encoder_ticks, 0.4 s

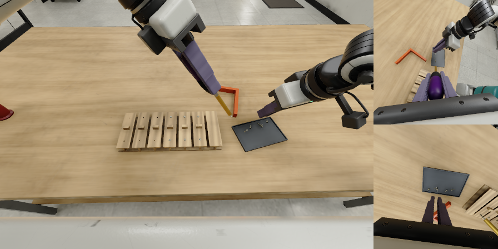R joints 67 66 -62 129 -109 85 -137, 444 -242 59, 36 11 -93, -29 96 0, 10. L joints 95 28 -72 104 106 -75 21, 405 -48 204, 0 -56 -83, -85 -44 29, 31. Torso joints 225. Base. Camera 142 0 423, 58 0 -82, 0 -100 0
2811,2793,1342,3510,813,3014,489,10,3131,2367,1230,3236,3259,1190,2285,31,225,0,0,2048

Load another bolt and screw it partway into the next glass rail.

2785,2792,1326,3509,779,2990,496,10,3132,2367,1230,3236,3260,1189,2285,0,225,0,0,2048
